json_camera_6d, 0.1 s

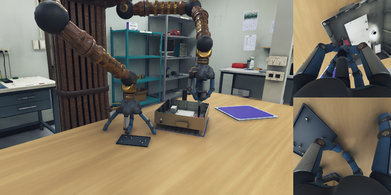R -92 179 1044, -2 97 25, 14 -25 96, 10, tips 0 -14 163, 131 0 169, 0 15 163, -133 0 167. L 290 0 1080, -1 97 25, -100 -1 -1, 22, tips 0 20 178, 20 -2 177, -4 -22 177, -22 3 177. Base. Camera 1198, 1 -97 -25
{"right": {"position": [-0.092, 0.179, 1.044], "rotation": [-0.990, -0.053, 0.129, 0.139, -0.247, 0.959], "gripper": 0.010, "thumb": [0.000, -0.014, 0.163], "index": [0.131, 0.000, 0.169], "middle": [0.000, 0.015, 0.163], "ring": [-0.133, 0.000, 0.167]}, "left": {"position": [0.290, 0.000, 1.080], "rotation": [0.012, 0.249, -0.968, -1.000, -0.009, -0.014], "gripper": 0.022, "thumb": [0.000, 0.020, 0.178], "index": [0.020, -0.002, 0.177], "middle": [-0.004, -0.022, 0.177], "ring": [-0.022, 0.003, 0.177]}, "base": [0.000, 0.000, 0.000]}

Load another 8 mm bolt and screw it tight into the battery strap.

{"right": {"position": [-0.093, 0.179, 1.044], "rotation": [-0.990, -0.053, 0.132, 0.140, -0.246, 0.959], "gripper": 0.010, "thumb": [0.000, -0.015, 0.163], "index": [0.131, 0.000, 0.169], "middle": [0.000, 0.015, 0.163], "ring": [-0.131, 0.000, 0.168]}, "left": {"position": [0.290, -0.001, 1.079], "rotation": [0.012, 0.250, -0.968, -1.000, -0.009, -0.014], "gripper": 0.007, "thumb": [0.001, -0.003, 0.163], "index": [-0.013, -0.001, 0.153], "middle": [-0.002, 0.012, 0.153], "ring": [0.012, 0.001, 0.154]}, "base": [0.000, 0.000, 0.000]}
